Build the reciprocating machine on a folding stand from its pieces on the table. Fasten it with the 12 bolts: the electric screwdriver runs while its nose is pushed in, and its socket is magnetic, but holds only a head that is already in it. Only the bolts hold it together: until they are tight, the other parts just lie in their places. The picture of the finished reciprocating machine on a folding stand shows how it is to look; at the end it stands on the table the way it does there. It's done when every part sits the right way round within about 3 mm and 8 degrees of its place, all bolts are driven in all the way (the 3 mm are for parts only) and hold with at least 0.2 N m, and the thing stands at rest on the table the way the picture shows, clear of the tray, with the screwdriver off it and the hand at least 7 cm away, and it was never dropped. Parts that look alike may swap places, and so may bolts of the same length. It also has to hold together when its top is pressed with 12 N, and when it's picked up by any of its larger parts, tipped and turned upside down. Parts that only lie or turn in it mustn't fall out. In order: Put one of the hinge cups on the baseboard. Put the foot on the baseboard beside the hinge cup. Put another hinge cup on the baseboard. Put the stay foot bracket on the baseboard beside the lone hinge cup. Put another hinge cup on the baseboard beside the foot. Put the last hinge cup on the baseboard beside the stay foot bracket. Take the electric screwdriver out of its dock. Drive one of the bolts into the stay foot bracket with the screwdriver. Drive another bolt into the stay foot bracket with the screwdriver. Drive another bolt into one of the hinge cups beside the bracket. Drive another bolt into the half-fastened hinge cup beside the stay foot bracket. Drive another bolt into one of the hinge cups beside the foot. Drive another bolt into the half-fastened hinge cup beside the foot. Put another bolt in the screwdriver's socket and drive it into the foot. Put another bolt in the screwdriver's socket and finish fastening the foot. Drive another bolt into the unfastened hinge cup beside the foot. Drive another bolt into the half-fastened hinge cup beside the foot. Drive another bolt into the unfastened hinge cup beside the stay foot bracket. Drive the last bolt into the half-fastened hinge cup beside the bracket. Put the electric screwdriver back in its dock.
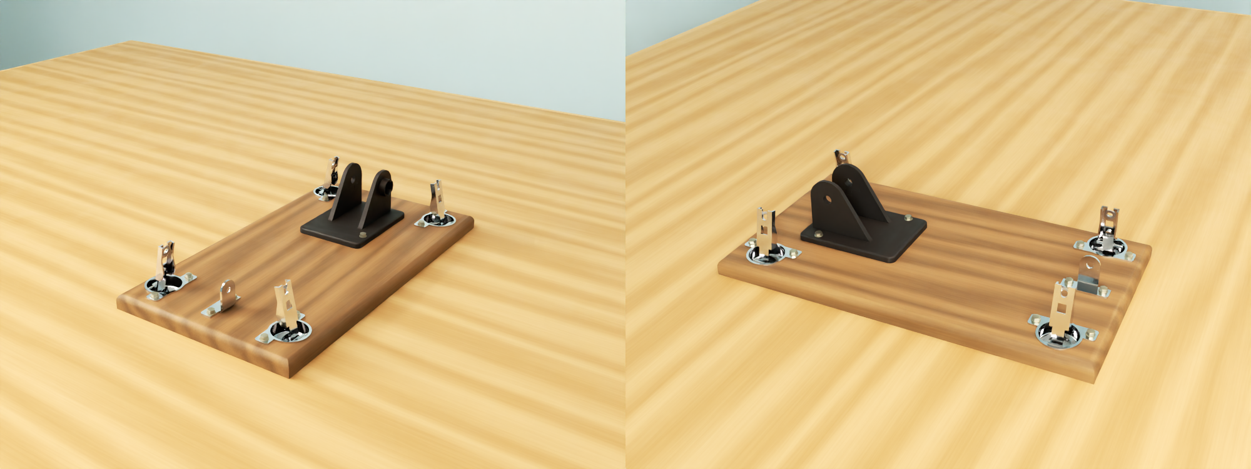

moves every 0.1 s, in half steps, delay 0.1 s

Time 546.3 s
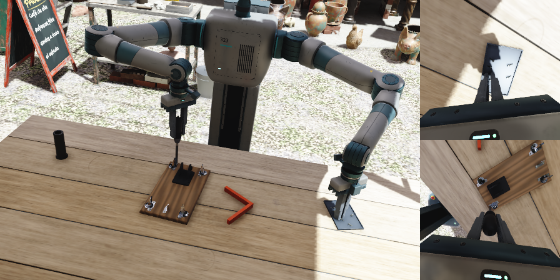C533 R483705576500600500420500440033e406628611 L633742512503600495591500542006e675645583

hold
R498498502 L497496504500500500515
L498496502500500500506
hold
L498498502
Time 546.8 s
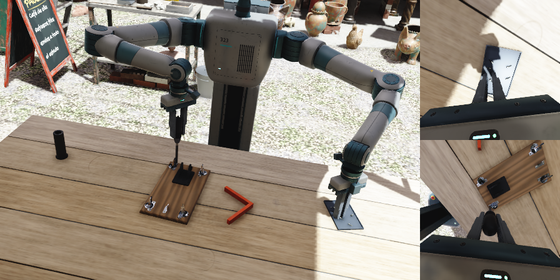C533 R483705576500600500420500440033e406628612 L633742513503600496591500542012e675645583

L502498498
L505498493
L509496483
L510496478
L511496476
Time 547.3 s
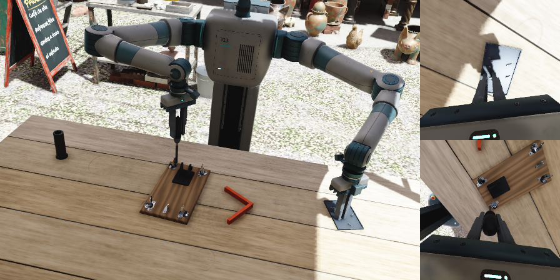C533 R483705576500600500420500440033e406628612 L634742510502600496591500542012e674645582

L511496476
L508498481
hold
L503500496
hold
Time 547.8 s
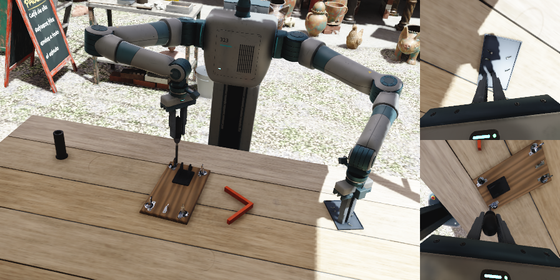C533 R483705576500600500420500440033e406628612 L636742507502600496591500542012e672646581

hold
L500498502498500500497
hold
hold
hold
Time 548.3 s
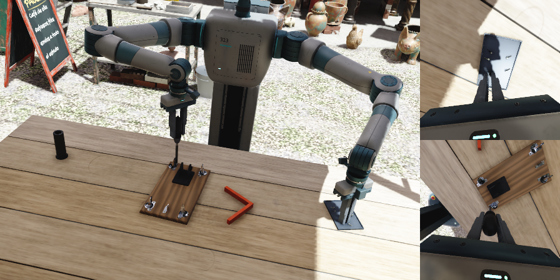C533 R483705576500600500420500440033e406628612 L636742507502600495591500542008e672646581

hold
hold
L498498502500500500503
L498498502500500500503
L498498502500500500495
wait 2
